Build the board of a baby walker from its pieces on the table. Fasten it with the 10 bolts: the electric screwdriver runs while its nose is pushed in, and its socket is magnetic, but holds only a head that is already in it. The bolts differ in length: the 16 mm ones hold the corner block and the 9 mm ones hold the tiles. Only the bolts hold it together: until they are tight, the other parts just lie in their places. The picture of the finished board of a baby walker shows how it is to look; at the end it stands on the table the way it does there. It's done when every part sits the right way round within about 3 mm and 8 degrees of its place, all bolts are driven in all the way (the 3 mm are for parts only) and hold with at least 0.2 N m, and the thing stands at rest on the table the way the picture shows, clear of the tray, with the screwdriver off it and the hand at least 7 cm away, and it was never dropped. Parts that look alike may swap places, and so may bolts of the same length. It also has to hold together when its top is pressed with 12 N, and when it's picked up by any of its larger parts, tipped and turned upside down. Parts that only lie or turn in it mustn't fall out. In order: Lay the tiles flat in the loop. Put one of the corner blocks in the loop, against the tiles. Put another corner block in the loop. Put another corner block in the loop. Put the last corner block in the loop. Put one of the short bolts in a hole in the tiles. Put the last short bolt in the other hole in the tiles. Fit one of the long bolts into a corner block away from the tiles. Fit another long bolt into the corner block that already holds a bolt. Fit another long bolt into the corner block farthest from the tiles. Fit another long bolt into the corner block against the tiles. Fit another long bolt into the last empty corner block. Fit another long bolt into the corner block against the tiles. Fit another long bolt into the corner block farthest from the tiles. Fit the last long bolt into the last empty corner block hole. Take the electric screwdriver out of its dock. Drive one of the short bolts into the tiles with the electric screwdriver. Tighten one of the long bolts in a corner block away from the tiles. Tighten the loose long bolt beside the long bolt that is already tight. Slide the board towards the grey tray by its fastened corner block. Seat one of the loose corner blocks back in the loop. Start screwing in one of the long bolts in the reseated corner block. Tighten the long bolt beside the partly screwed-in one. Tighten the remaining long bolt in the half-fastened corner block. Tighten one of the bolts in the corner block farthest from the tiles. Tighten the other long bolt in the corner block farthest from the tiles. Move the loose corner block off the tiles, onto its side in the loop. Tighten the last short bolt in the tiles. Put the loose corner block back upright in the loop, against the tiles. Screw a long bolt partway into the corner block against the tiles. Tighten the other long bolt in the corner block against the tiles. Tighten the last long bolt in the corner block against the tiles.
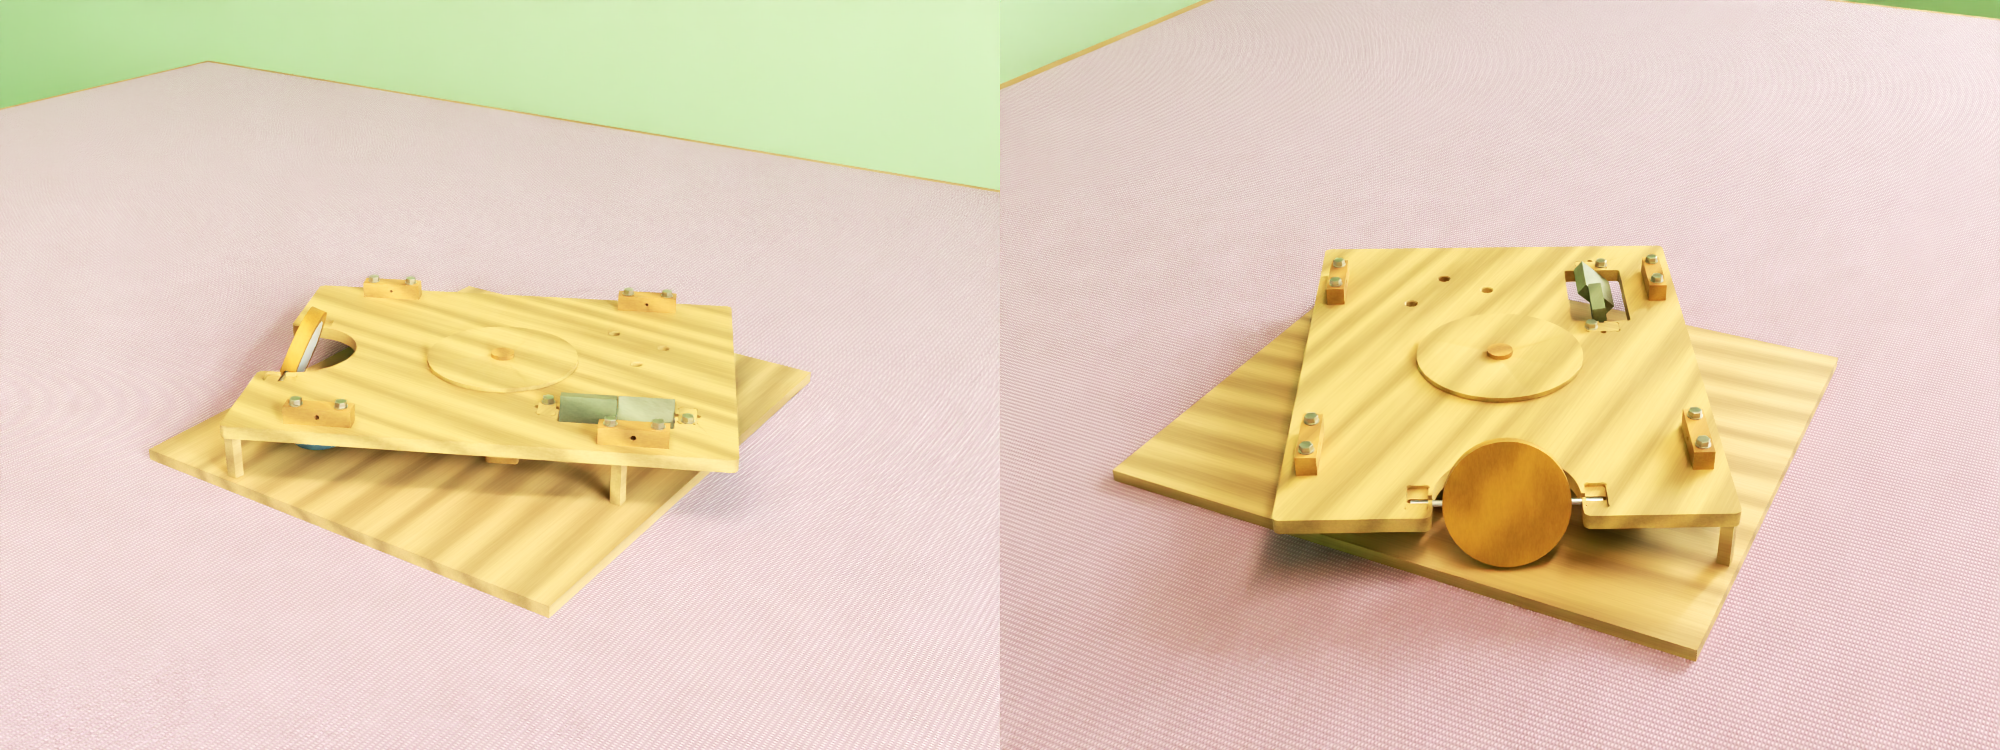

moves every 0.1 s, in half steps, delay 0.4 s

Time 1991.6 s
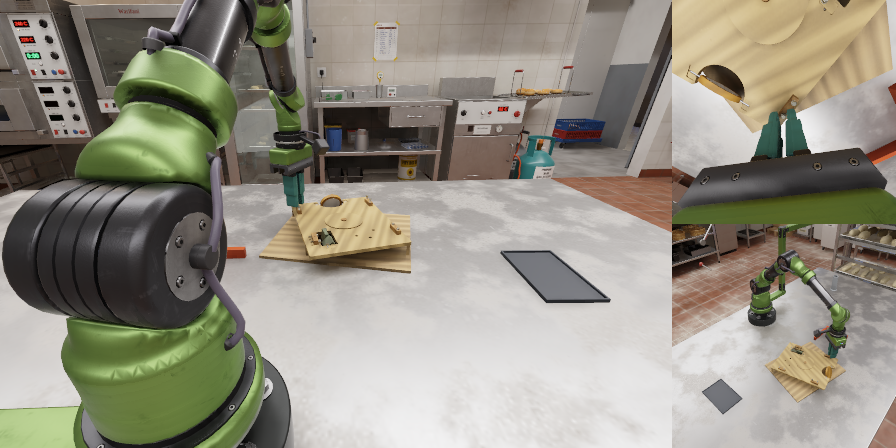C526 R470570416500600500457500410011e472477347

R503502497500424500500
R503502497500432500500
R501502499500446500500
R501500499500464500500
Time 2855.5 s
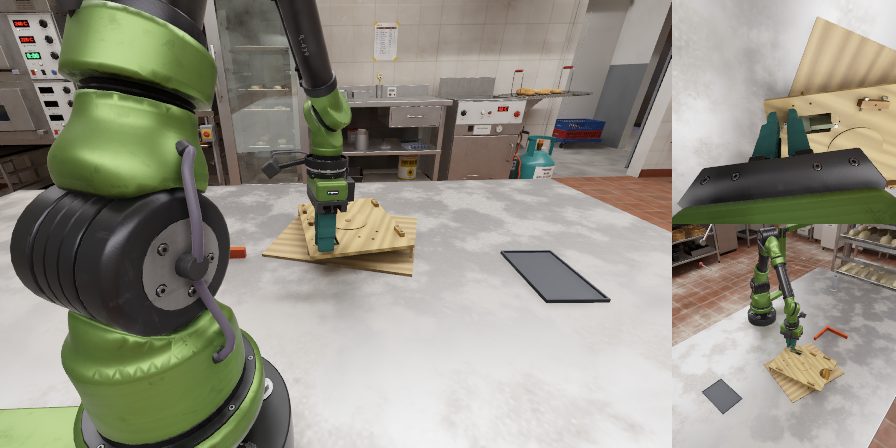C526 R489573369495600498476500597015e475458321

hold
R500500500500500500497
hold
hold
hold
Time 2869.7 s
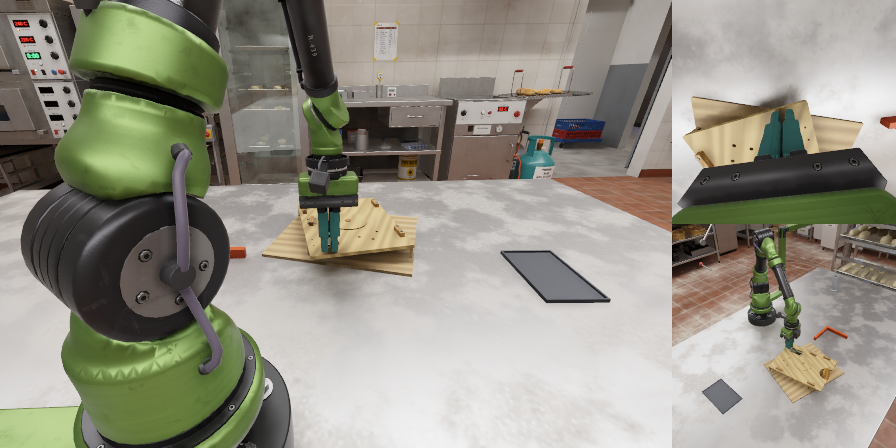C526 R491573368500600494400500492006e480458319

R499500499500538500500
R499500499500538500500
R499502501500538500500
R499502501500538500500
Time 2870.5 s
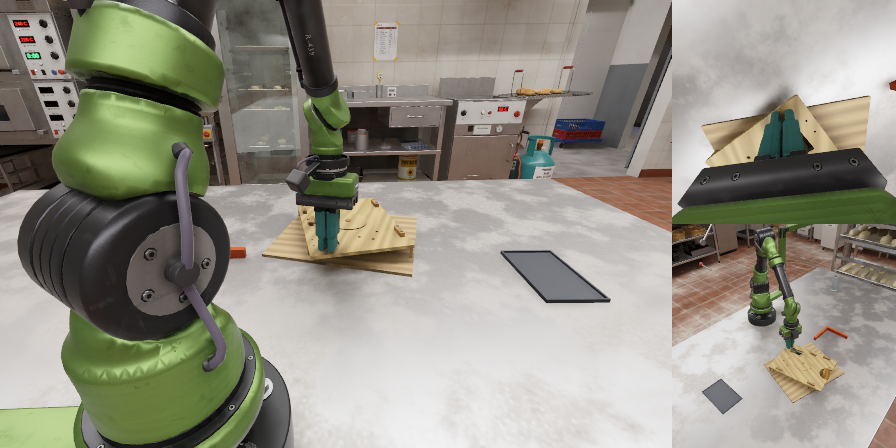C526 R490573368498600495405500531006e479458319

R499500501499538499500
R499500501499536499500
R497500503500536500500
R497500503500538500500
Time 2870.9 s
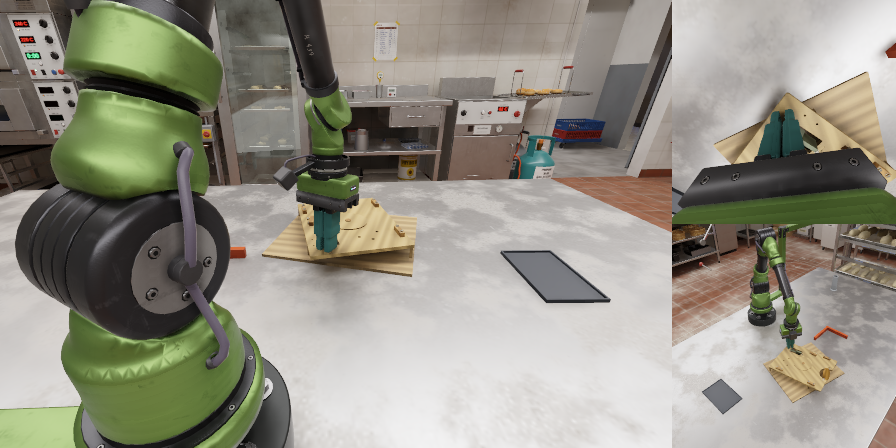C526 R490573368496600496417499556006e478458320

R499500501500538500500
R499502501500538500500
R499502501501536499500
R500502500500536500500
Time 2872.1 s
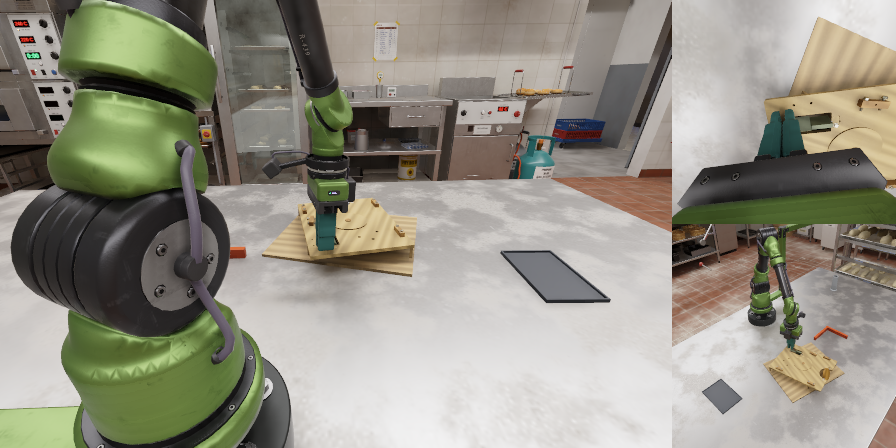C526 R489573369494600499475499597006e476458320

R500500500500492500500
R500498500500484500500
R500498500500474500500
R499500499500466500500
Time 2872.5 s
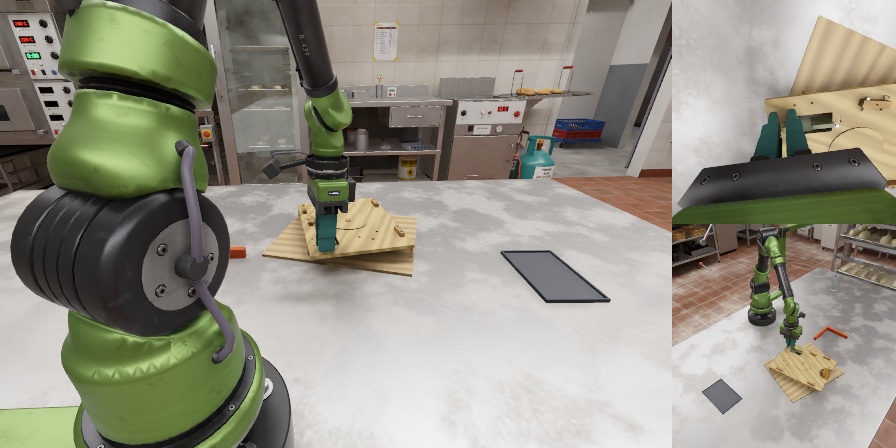C526 R489573369495600499475500597012e476458320

R500500497500462500500
R503500497500462500500
R501500499500462500500
R501500499500462500500
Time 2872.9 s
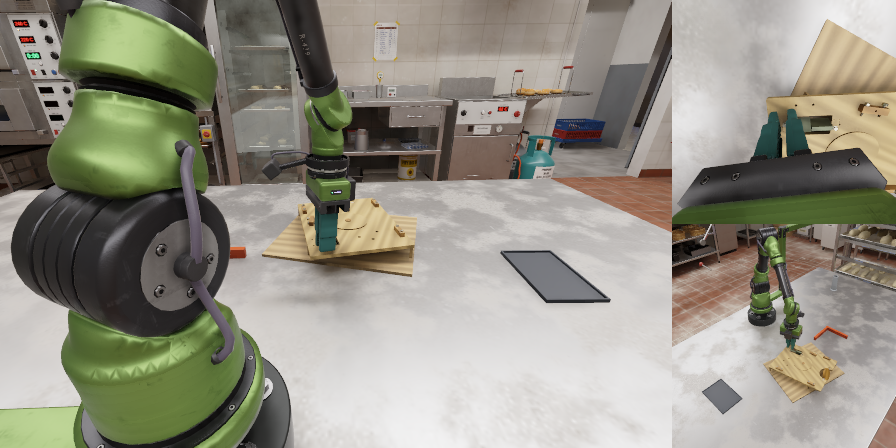C526 R489573369495600498464500593012e476458320

R503500497500462500500
R503500497500464500500
R503500497500464500500
R501500499500462500500
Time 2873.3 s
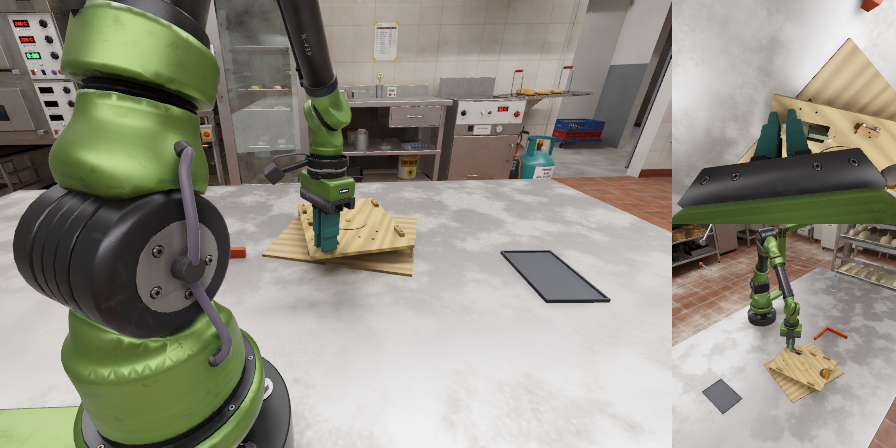C526 R489573369496600497440500580012e477458320

R501500499500462500500
R503502497500462500500
R501500499500464500500
R503498500500464500500
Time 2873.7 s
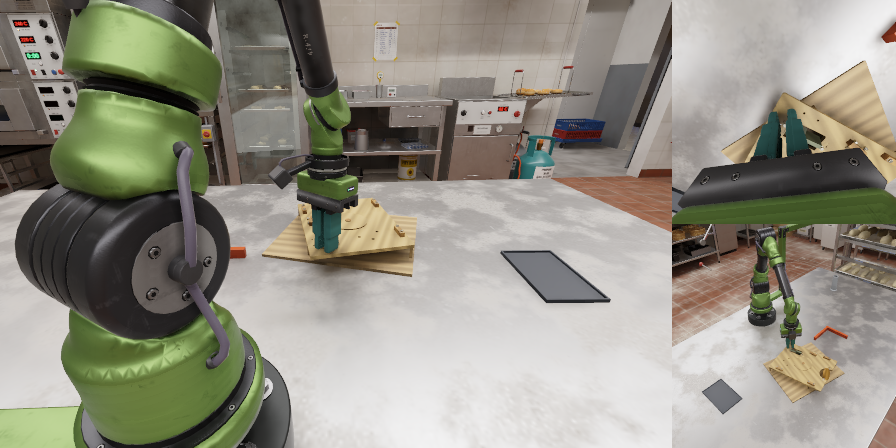C526 R490573368497600496420500560012e478458320

R503498500500462500500
R503500500500462500500
R504500498500464500500
R503500500500464500500
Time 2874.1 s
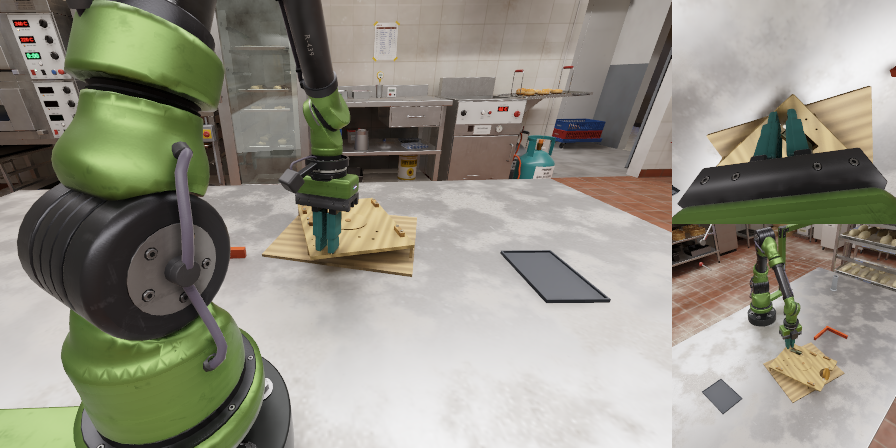C526 R490573368498600495407500536012e479458319

R501500501500470500500
R503502500500478500500
hold
R500500500
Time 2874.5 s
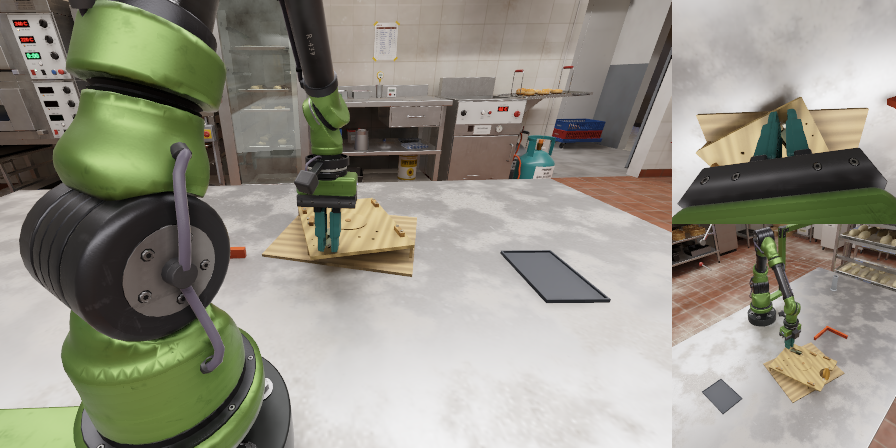C526 R491572367499600495400500509012e480458319

R497500500500500500500
hold
R500500500
hold
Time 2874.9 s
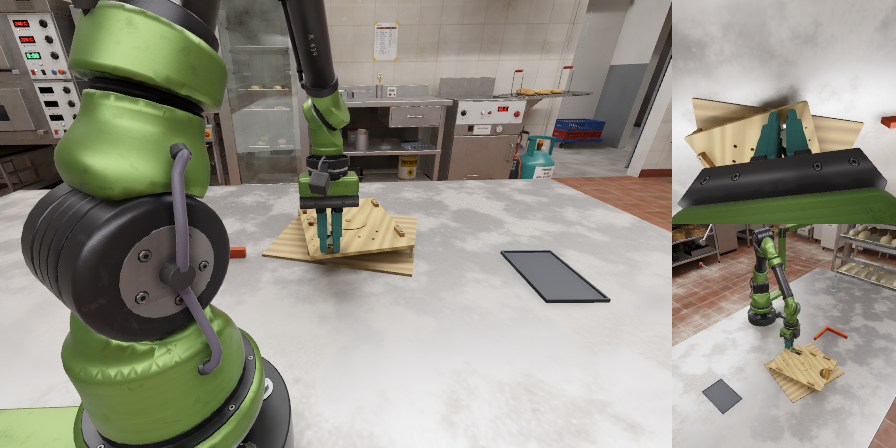C526 R491573368500600495400500492012e480458319

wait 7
R500500500500500500497
R500500500500500500508
hold
hold
hold
R500500500500500500497
R500500500500500500497
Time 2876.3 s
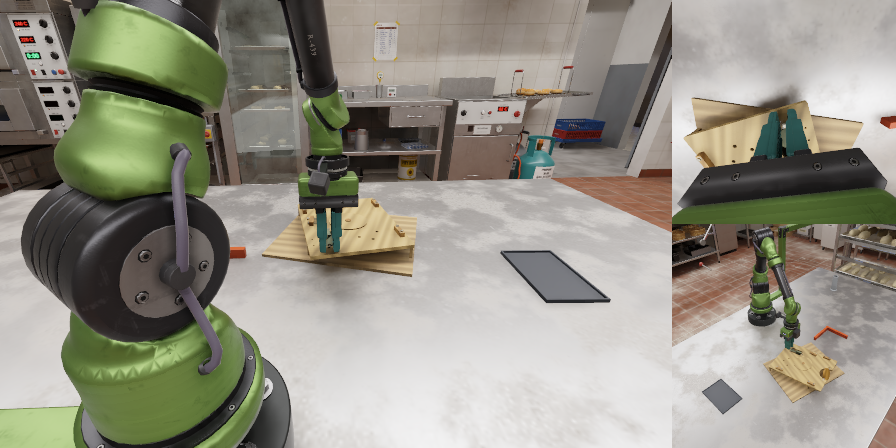C526 R491573368500600495400500492012e480458319

hold
hold
hold
hold
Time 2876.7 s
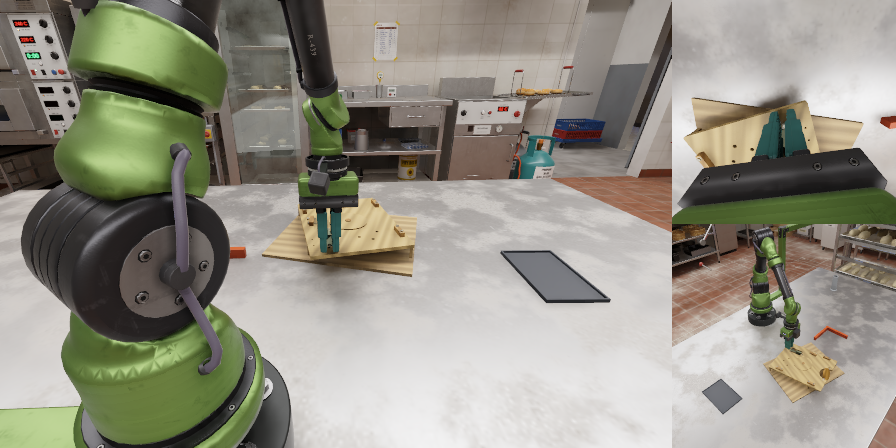C526 R491573368500600495400500492010e480458319

hold
R500500500500504500500
R500500500500510500500
R499500501500520500500
R497500500500530500500
R497500500500536500500
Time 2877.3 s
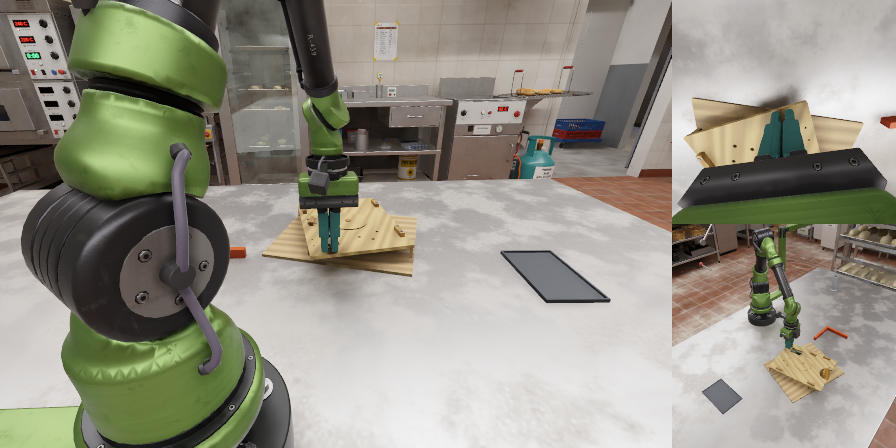C526 R491573368500600495400500492006e480458319

R497500500500538500500
R497502500500538500500
R497502500500536500500
R499500501500536500500
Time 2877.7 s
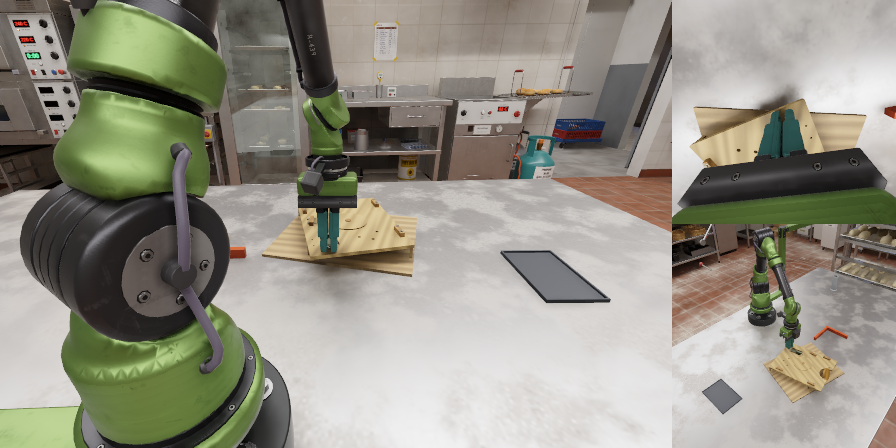C526 R491573368499600495400500506006e480458319

R497500503500538500500
R499500501500538500500
R499500501500538500500
R499500501500538500500
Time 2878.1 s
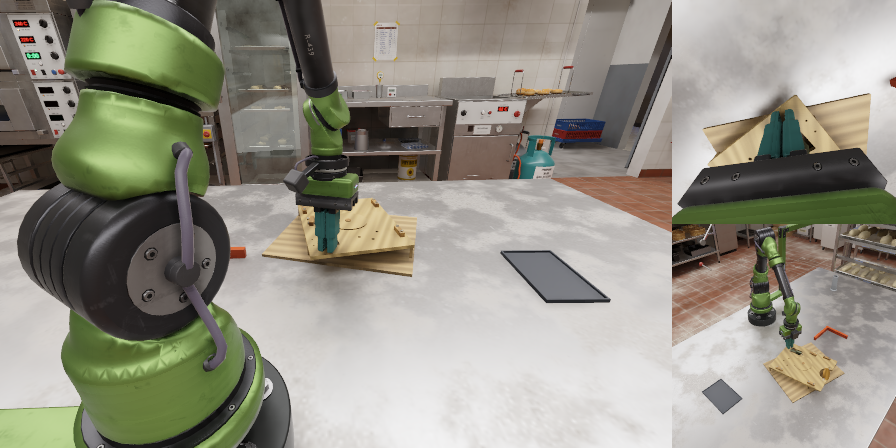C526 R490573368498600495406500533006e479458319

R499500501500536500500
R500502500500536500500
R500502500500538500500
R500502503500538500500
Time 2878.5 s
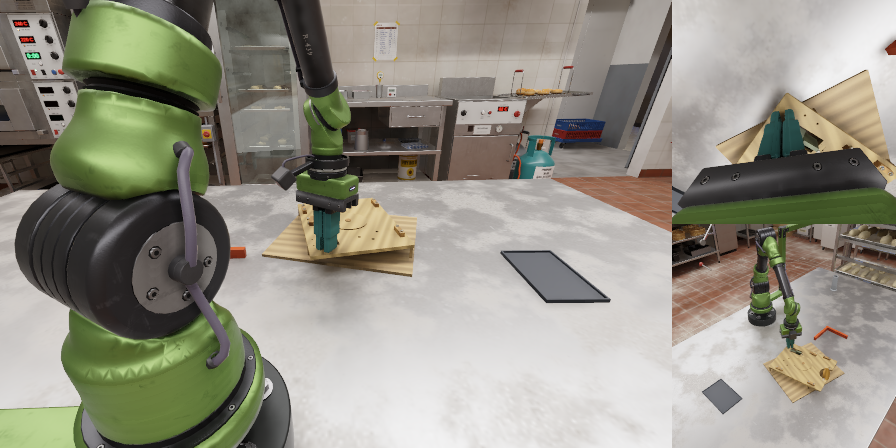C526 R490573368497600496419500558006e478458320

R500502503500538500500
R500502503499538499500
R500502503499538499500
R500502503500534500500
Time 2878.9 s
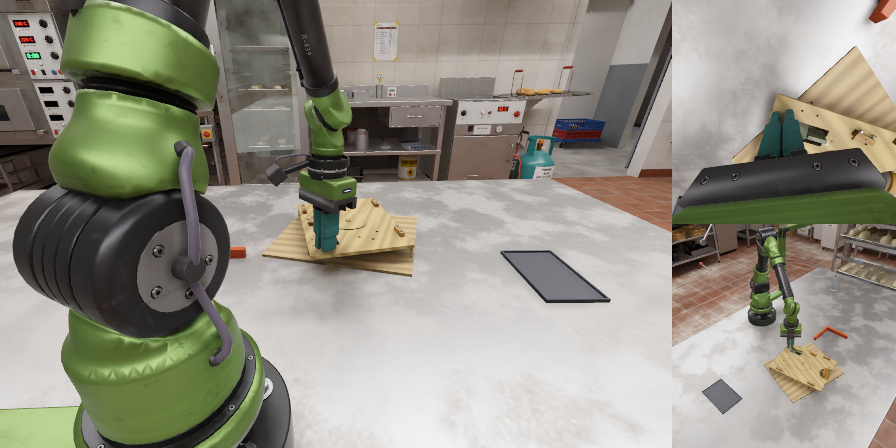C526 R489573368495600497438499578007e477458320

R500502503501526499500
R499502501501516499506
hold
R500500500500502500500
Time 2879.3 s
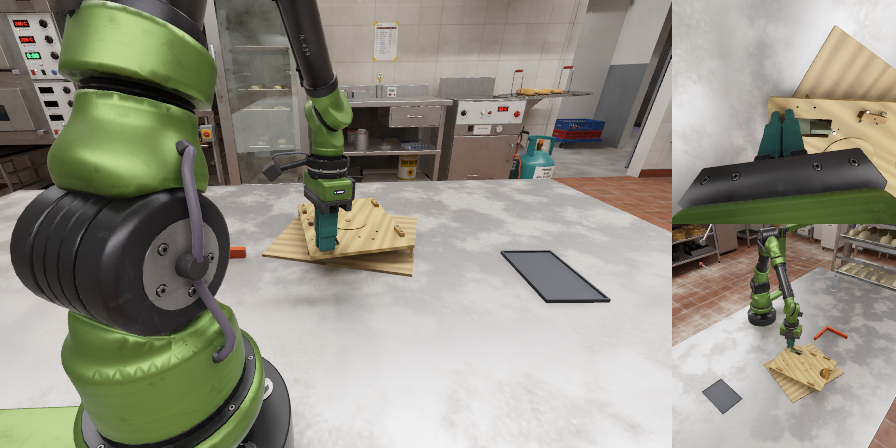C526 R489573369495600497462500593006e475458321

hold
hold
hold
R500500500500496500500
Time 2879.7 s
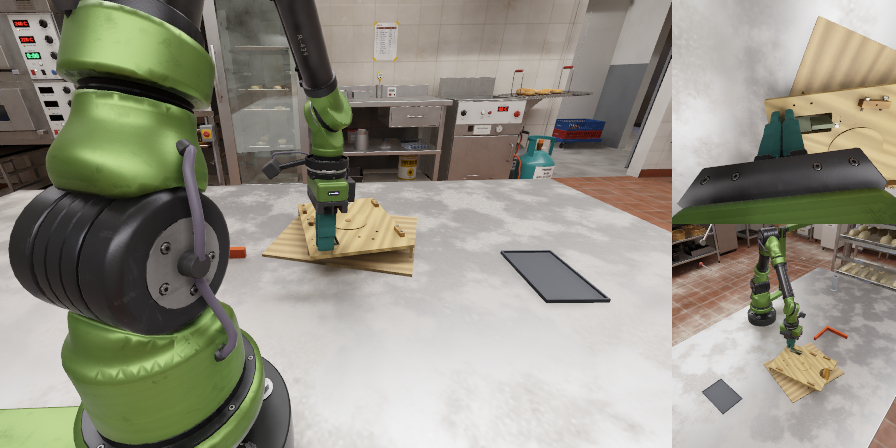C526 R489573369495600499475500597006e475458321

R500500500500488500500
R501500499500480500500e511500497
R500500497500470500500
R500500497500464500500
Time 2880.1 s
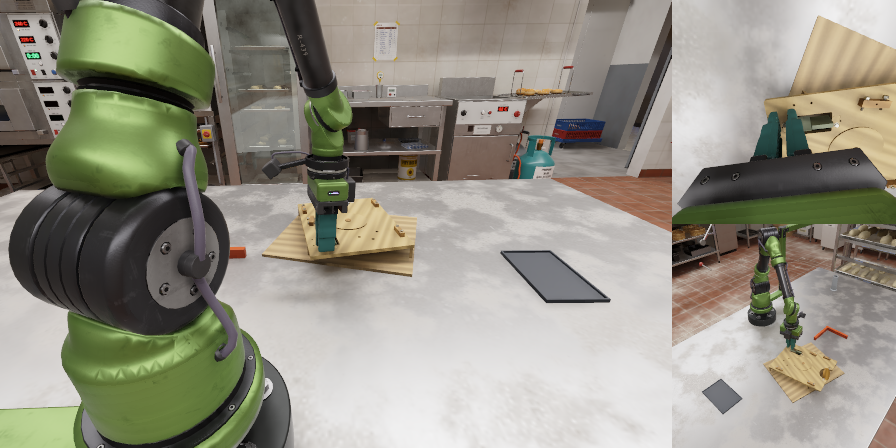C526 R489573369495600499475500597013e475458321

R500500497500462500500
R501500499500462500500
R501500499500462500500
R503500500500464500500
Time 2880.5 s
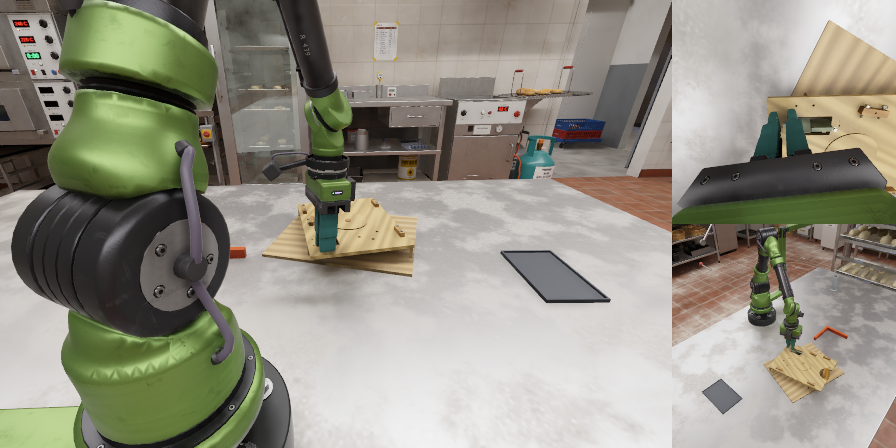C526 R489573369495600498462500592013e476458320

R501500499500464500500
R501498499500462500500
R503498497500462500500
R503498497500462500500
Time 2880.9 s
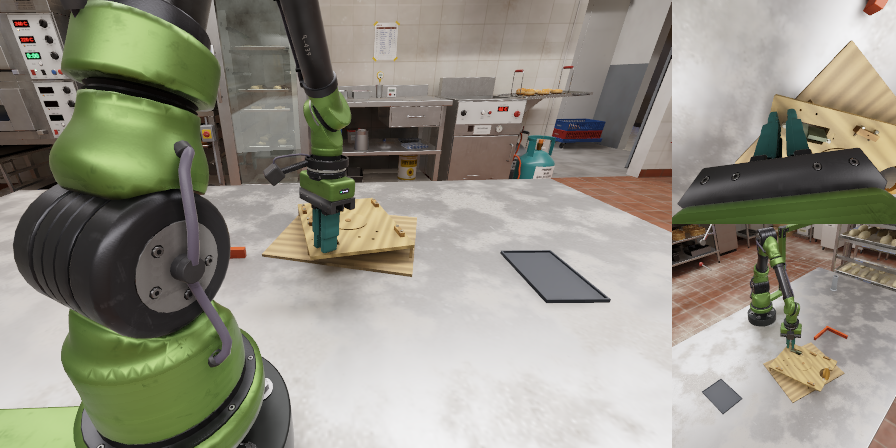C526 R489573368496600497438500578013e477458320

R503500497500464500500
R504500498500464500500
R504500498500462500500
R503500500500462500500
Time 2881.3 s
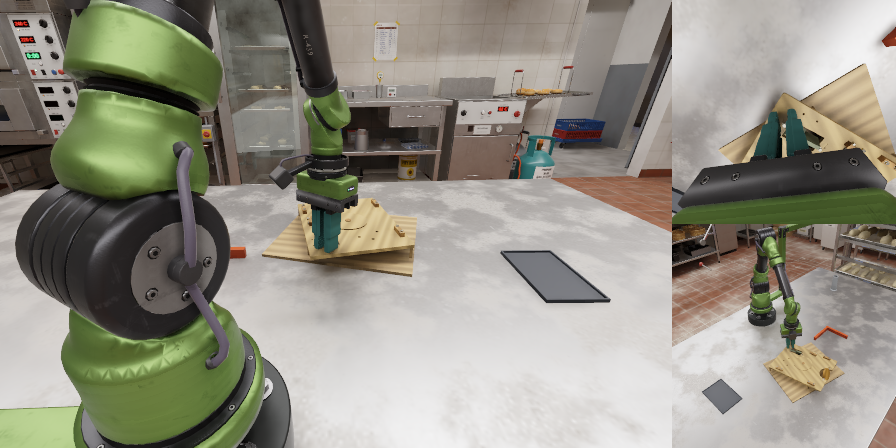C526 R490573368497600496418500558013e478458320

R503500500500462500500
R504500498500464500500
R504500498500464500500
R503500500500466500500
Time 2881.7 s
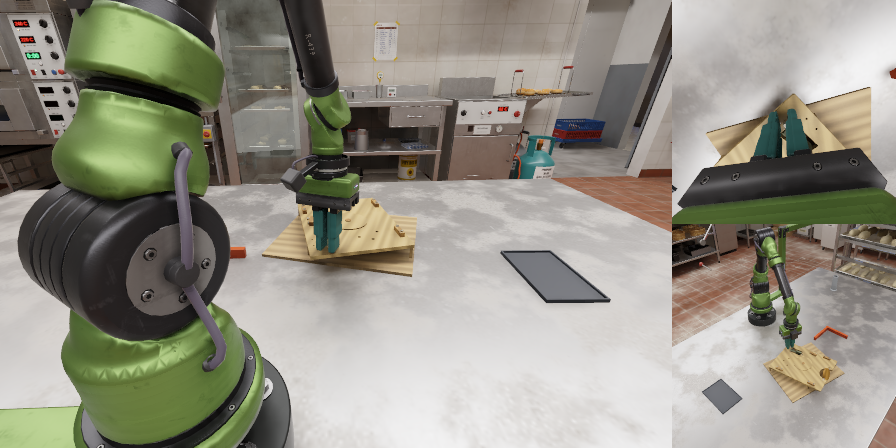C526 R491572368498600495406500533013e479458319

R501500501500472500500
R501500501500482500500
hold
R500500500
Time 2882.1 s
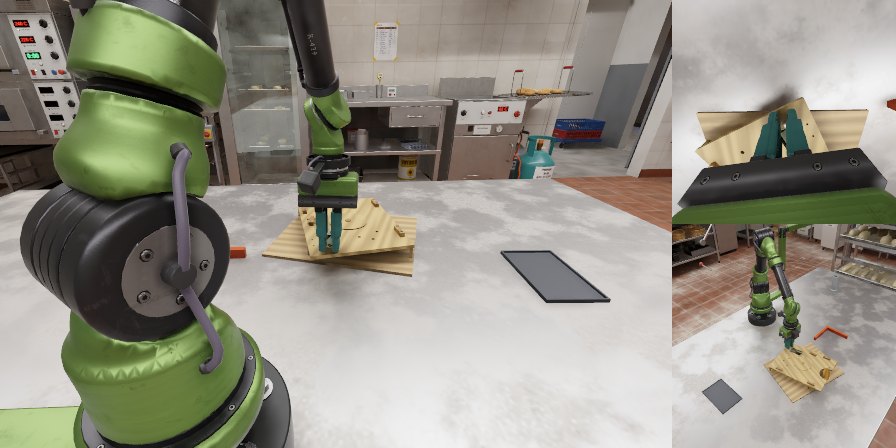C526 R491572367499600495400500506013e480458319

hold
hold
hold
hold
